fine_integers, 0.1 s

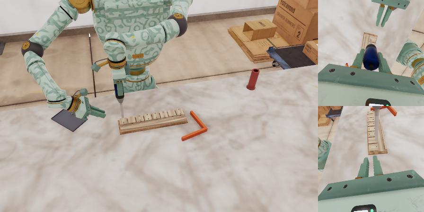R 463 -219 839, -1 79 -61, 99 9 10, 14. L 486 -130 986, -1 -2 -100, -100 -1 1, 37. Base. Camera 1365 -165 1711, -71 16 -69, 22 98 0
46303,-21937,83930,-15634,-18020,-8793,1390,48609,-12990,98598,22140,-21987,215,3709,0,0,0

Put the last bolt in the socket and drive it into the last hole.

44502,-24507,83971,-12241,-21664,-8970,1330,48616,-12968,98685,22143,-21984,221,2698,2,4,0
